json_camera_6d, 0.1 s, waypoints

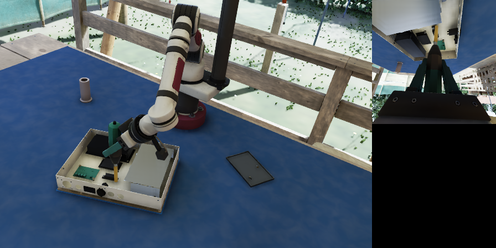R -207 70 944, -63 36 68, -51 46 -72, 34. Camera 768, 9 -81 -58
{"arm": {"position": [-0.207, 0.070, 0.944], "rotation": [0.577, 0.810, 0.107, -0.515, 0.462, -0.722], "gripper": 0.034}}

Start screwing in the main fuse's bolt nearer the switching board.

{"arm": {"position": [-0.206, 0.069, 0.943], "rotation": [0.577, 0.810, 0.100, -0.519, 0.458, -0.722], "gripper": 0.000}}
